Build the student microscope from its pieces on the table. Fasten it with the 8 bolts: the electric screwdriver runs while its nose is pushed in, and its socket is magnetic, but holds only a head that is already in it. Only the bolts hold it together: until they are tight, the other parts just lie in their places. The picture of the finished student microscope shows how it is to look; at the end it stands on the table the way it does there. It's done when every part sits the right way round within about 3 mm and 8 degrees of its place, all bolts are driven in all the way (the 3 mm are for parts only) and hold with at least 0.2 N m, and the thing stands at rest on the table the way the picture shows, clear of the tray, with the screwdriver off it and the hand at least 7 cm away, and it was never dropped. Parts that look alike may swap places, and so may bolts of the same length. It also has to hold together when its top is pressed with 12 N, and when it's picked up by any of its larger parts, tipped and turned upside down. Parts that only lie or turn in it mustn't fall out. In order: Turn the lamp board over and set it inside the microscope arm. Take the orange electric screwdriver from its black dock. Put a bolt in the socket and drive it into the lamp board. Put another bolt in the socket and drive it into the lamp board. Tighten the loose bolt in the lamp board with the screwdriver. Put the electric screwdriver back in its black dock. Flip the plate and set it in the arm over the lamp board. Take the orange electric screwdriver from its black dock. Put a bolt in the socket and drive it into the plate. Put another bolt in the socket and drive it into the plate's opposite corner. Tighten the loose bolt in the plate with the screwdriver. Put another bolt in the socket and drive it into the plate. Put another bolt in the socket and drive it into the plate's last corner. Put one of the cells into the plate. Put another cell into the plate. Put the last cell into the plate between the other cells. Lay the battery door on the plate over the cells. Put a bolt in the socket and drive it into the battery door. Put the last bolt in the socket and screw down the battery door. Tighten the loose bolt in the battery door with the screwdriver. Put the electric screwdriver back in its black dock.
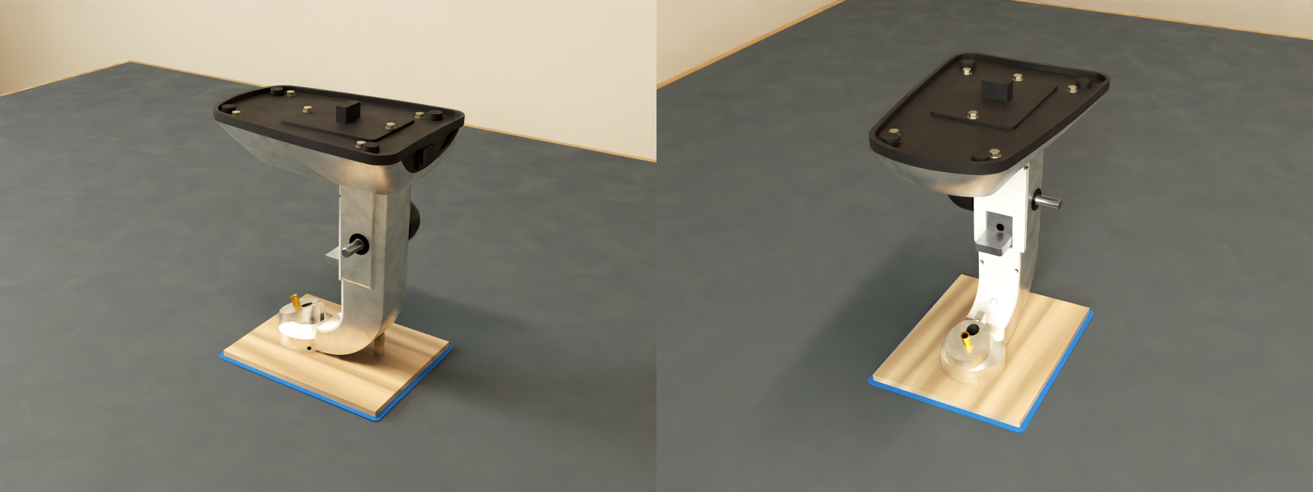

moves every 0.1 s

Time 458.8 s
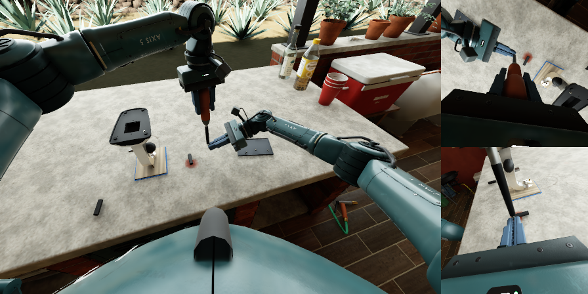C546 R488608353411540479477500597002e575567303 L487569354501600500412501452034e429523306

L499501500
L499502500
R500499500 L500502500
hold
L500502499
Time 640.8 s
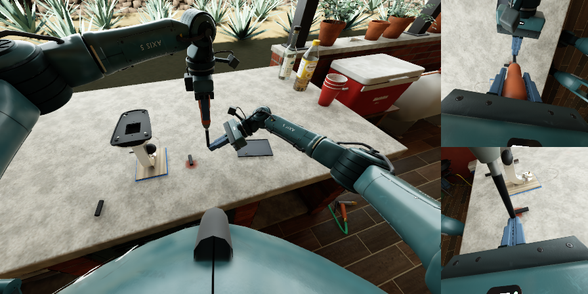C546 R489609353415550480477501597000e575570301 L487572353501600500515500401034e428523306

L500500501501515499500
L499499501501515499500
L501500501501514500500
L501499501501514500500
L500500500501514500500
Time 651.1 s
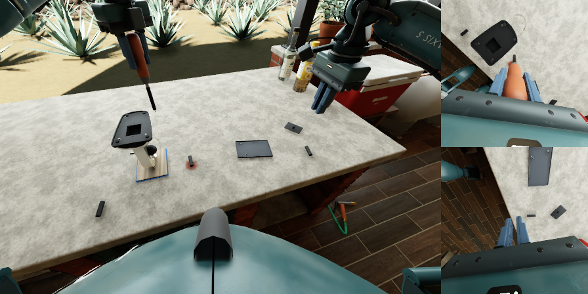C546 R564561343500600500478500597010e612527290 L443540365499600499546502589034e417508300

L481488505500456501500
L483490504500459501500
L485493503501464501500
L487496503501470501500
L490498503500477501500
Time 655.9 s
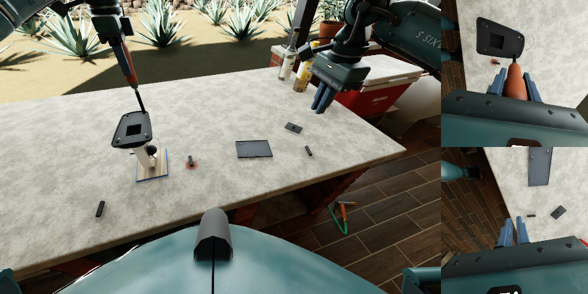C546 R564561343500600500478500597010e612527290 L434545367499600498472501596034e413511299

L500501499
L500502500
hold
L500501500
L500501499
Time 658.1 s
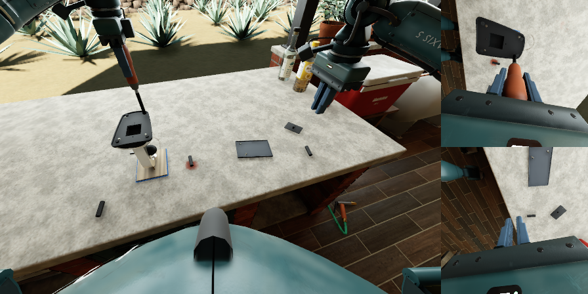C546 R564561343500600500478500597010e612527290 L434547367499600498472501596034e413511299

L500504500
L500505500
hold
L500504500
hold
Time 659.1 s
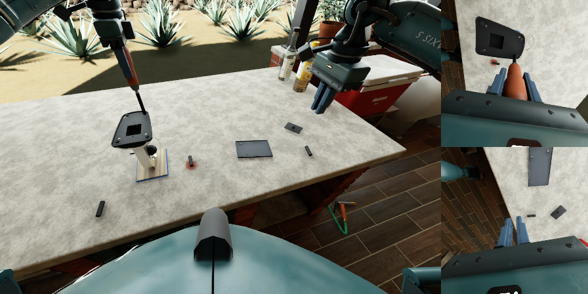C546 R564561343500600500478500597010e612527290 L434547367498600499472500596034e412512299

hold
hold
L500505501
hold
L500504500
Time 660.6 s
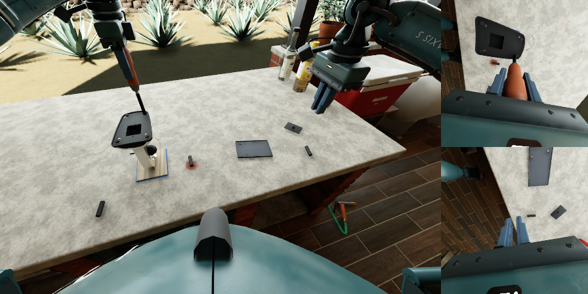C546 R564561343500600500478500597010e612527290 L434548367498600499472500596034e412512299

hold
hold
hold
hold
hold
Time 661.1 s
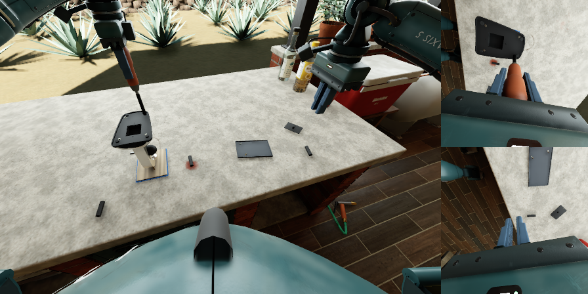C546 R564561343500600500478500597010e612527290 L434548367498600499472501596034e412512299

L500505500
hold
hold
hold
hold
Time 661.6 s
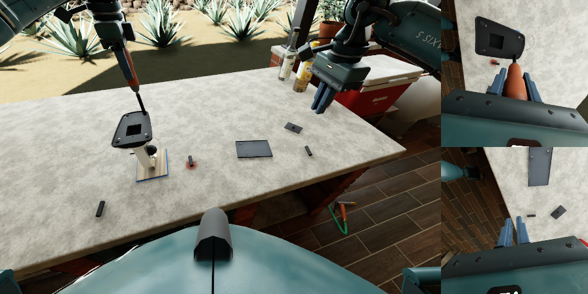C546 R564561343500600500478500597010e612527290 L434548367498600499472500596034e412512299

hold
hold
hold
L500505500
hold
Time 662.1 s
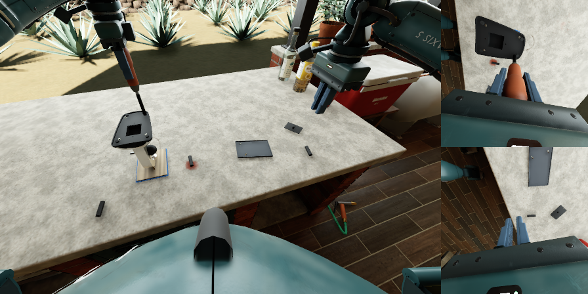C546 R564561343500600500478500597010e612527290 L434548367499600499470501596034e412512299

hold
hold
hold
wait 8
Le500514504
hold
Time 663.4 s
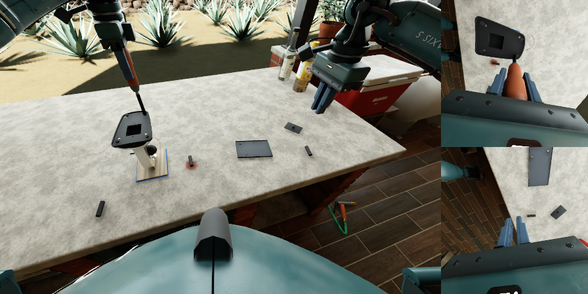C546 R564561343500600500478500597010e612527290 L434548367498600499472500596034e412514299

hold
hold
hold
hold
L500505501
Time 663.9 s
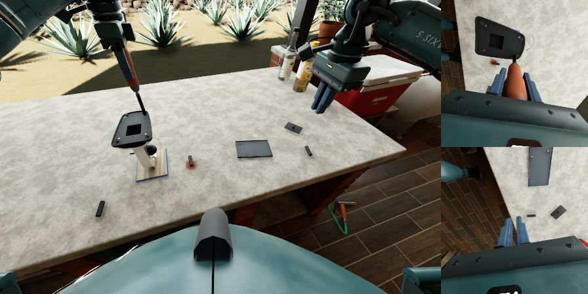C546 R564561343500600500478500597010e612527290 L434548367498600499472500596034e412515300

hold
hold
L500503500
L500500500
L500495500
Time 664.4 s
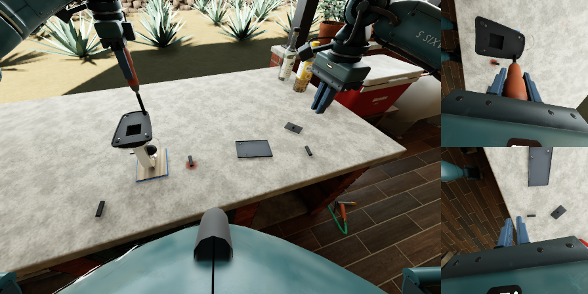C546 R564561343500600500478500597010e612527290 L434548367498600499472501596034e412515300

L500488501499502500500
L500476500500504500500
L500468496501506500500
L498467492500508499500
L496470486500510499500e494479490
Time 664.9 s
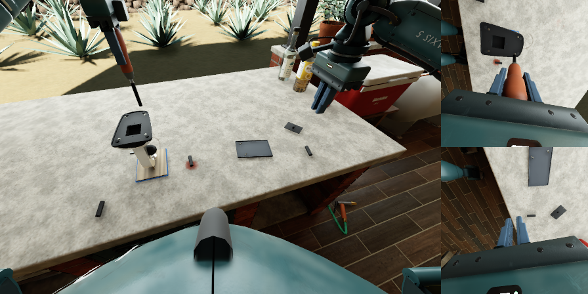C546 R564561343500600500478500597010e612527290 L433536366499600499480501598034e416509299

L495475478500512500500e481478483
L493481469500513500500e469480476
L491489462500514499500e463483471
L490495456500514499500e461484465
L489501454499514499500e462486461
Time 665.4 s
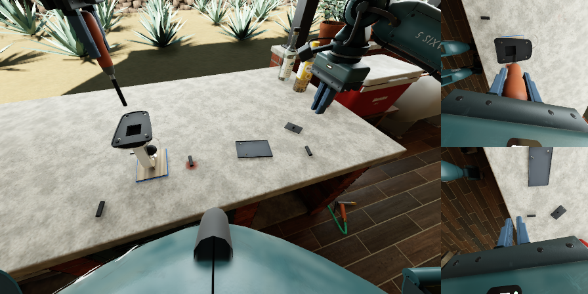C546 R564561343500600500478500597010e612527290 L430528349499600500503500600034e400499285

L489504454499514499500
L489507456499514499500e467503467
L491508461499512500500
L493509466500510500500
L496507474500508500500
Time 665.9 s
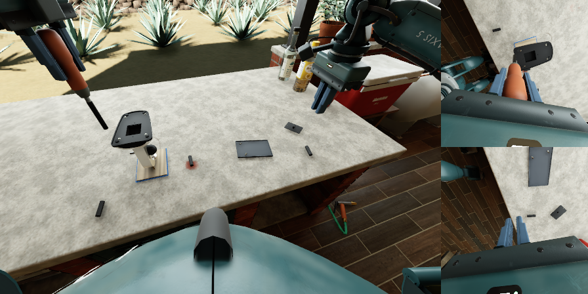C546 R564560343500600500478500597010e612527290 L425532328499600499525501597034e385500270

L495506483500506499500
L497503491
L499501498499501500500
L501500500
hold
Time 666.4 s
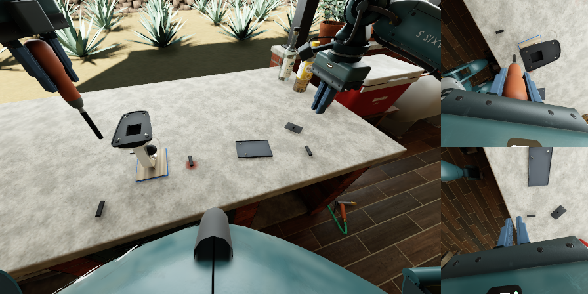C546 R564560343500600500478500597010e612527290 L424534323500600499531501595034e382502267

hold
hold
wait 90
L500498499501500500500
L501498500
L501498501501500500500
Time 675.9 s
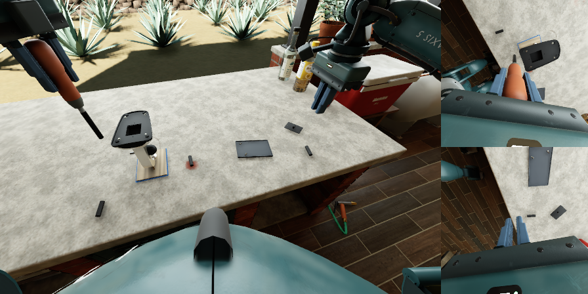C546 R564561343500600500478500597010e612527290 L424534323500600499531501595034e381502266

hold
hold
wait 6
B499502502
B497507506
B495513510
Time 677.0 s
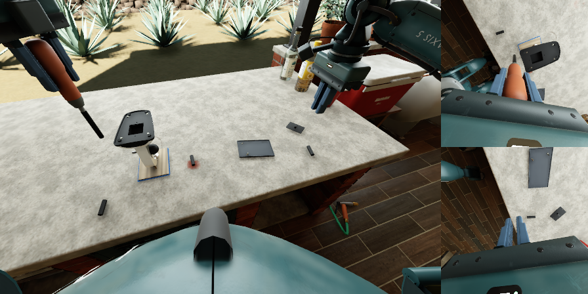C547 R564561343500600500478500597010e613527290 L424534323500600500531500595034e382502267

B493519515
B491524519
B489528522
B488532525
B487534527
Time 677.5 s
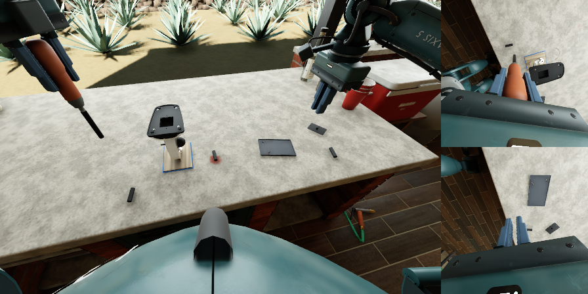C546 R564561343500600500478500597010e612527290 L424534324500600500531500595034e381502266

B486536529
B485537530
B485538530
B486536529
B486535528
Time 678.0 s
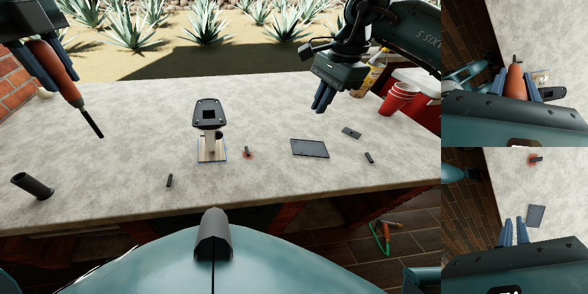C546 R564560343500600500478500597010e612527290 L424534324500600500531500595034e382502266

B487533526
B488529523
B490525520
B492520517
B495515512
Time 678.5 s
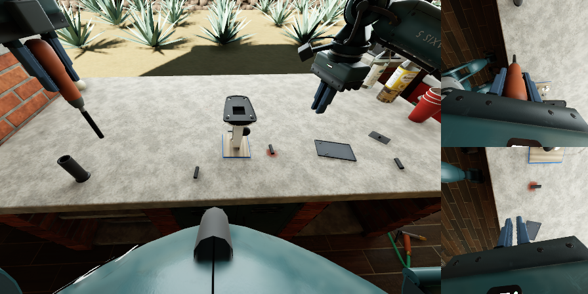C546 R564560343500600500478500597010e613527290 L424534324500600500531500595034e383502267

B497510508
hold
hold
hold
hold
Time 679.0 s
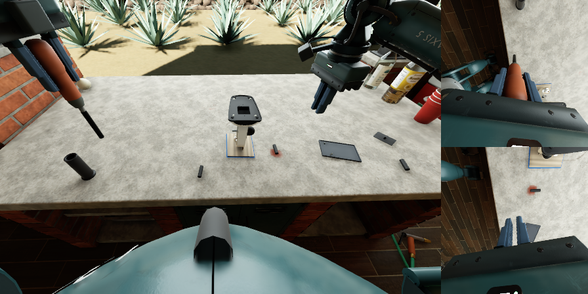C546 R564561343500600500478500597010e612527290 L424534324500600500531500595034e381502266

hold
hold
hold
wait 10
R500500500500501500540
R500502501500504500540
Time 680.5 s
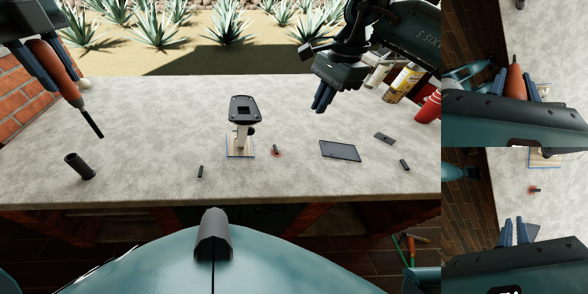C546 R564561343500600500479500598014e612527290 L424534324500600500531500595034e382502266

R499505502500508500540
R499509504500516500540
R499513506500523500535
R499517508500532500500
R498521510500538500500
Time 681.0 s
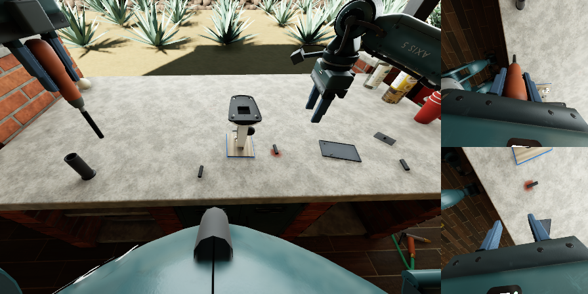C546 R563566346500600500511500599054e611529291 L424534324500600500531500595034e382502266

R498523511500542500500
R497524512500544500500
R497524511500545500500
R497523511501545500500
R498523511501545499500
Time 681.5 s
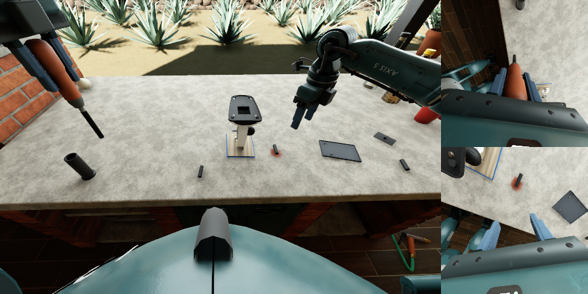C546 R562579353500600500583500556062e608534294 L424534324500600500531500595034e382502266

R498524511500545499500
R497524512500545500500e493506506
R498523512501545500500 Le500500500
R498522512501545500500e492509506
R497523511500545500500
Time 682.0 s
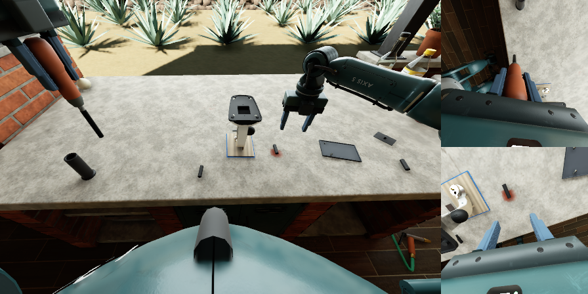C546 R561590359501600500599499486062e604537297 L424533324500600500531500595034e382502266

R497526511500545500500
R497523513501545500500
R497524512501545500500
R498524512500544500500
R497524512500543500500
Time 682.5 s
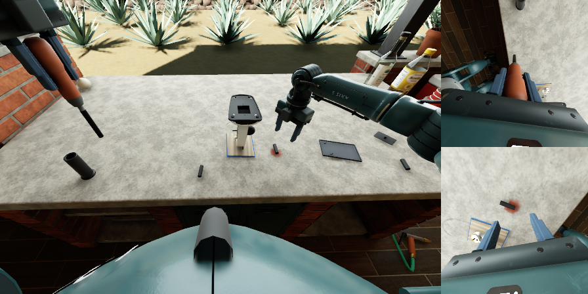C546 R560604365501600499552499415062e598544300 L424533324500600500531500595034e382502266

R497523511500541500500
R498523508500534500500
R499523506501527500500
R500522504501518500500
R500518503500510500500
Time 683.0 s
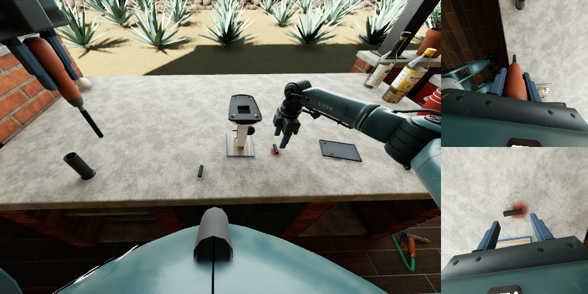C546 R559616369500600500505500400062e593550302 L424533324500600500531500595034e382502266

R501513501500504500500
R500508500
R500504499
R499501500500500500500
R500500500
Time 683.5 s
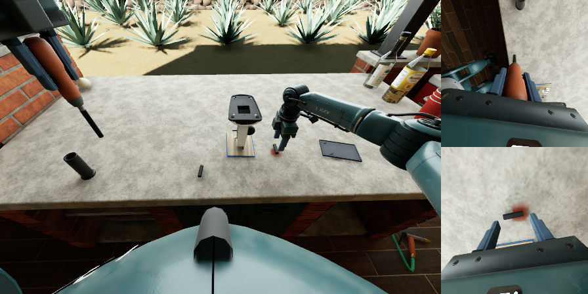C546 R559619369501600500503500400062e592552303 L424533324500600500531500595034e382502266

hold
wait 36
R500502500
R499506502
R499511503
R499515502500501500500
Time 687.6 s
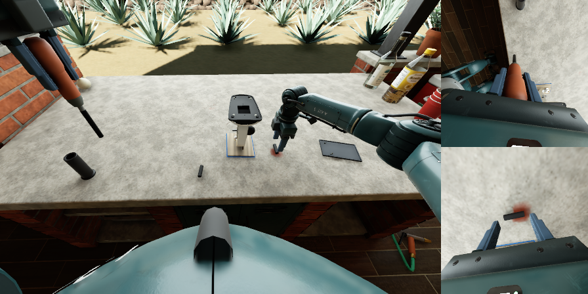C546 R559621370500600500503499400062e590553303 L424533324500600500531500595034e382502266

R500515501
R500512501
R500507500
hold
hold
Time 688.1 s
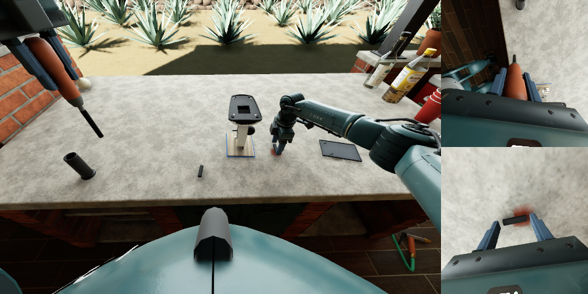C546 R558626370500600499502499400062e589555303 L424533324500600500531500595034e382502266

R501500500
R501500500500500500493
R500500500
hold
R500500500500500500493
hold
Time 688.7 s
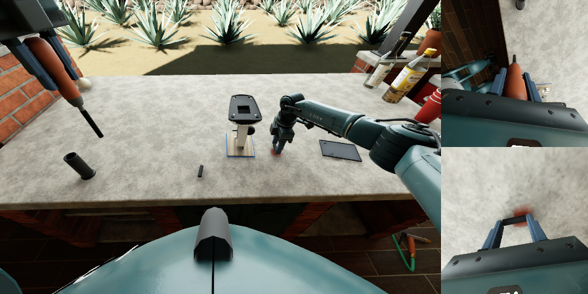C546 R559626370500600499502499400049e589555303 L424533324500600500531500595034e382502266

R500500500500500500493
hold
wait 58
R500499500
R501497500
R501493500500499500500
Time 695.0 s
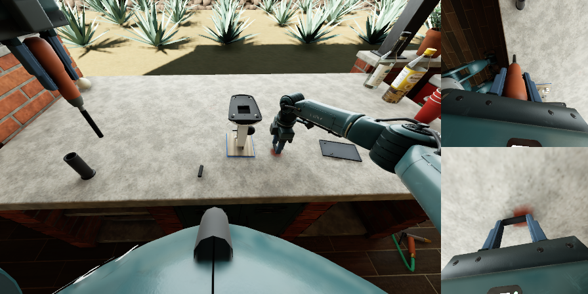C546 R559626370501600499502499400048e589555303 L424533324500600500531500595034e382502266

R500488499500498500500
R499482499500494500500
R498475499500488500500
R497469499500479500500
R497465500500471500500
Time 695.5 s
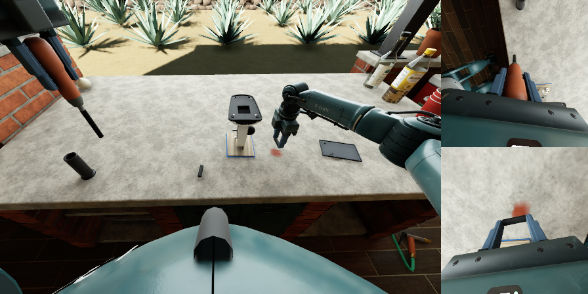C546 R558615370501600500519500402048e591550303 L424533324500600500531500595034e382502266

R497463501500464500500
R496463501500459500500
R496463500499456500500
R496463500500454500500
R496463500500454500500
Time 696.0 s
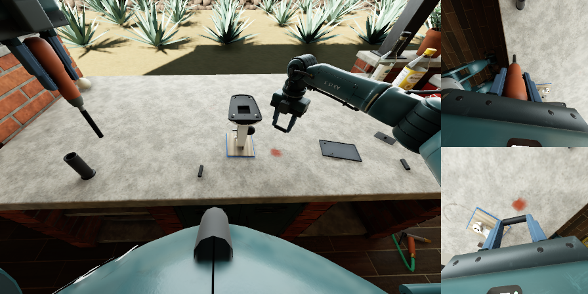C546 R556596370501600500580500440048e592541304 L424533324500600500531500595034e382502266

R496463501500455500500
R495464502500455500500
R492467502500455500500
R487472502500454500500
R482478503500454500500
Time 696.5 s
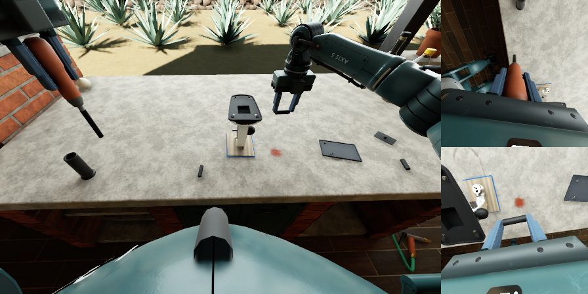C546 R552578371500600500598500517048e589533306 L424533324500600500531500595034e382502267

R476484505500454500500
R471490506500455500500
R467494506500454500500
R465495505500454500500
R466495505500456500500
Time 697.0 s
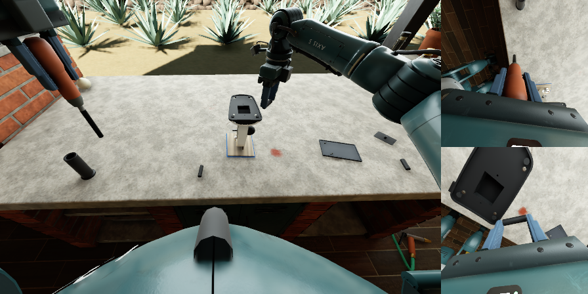C546 R538573373500600500561500579048e576529310 L424533324500600500531500595034e382502266

R469496504500460500500
R474497504500467501500
R480499504500475501500
R487501503501483500500
R493503501501490500500
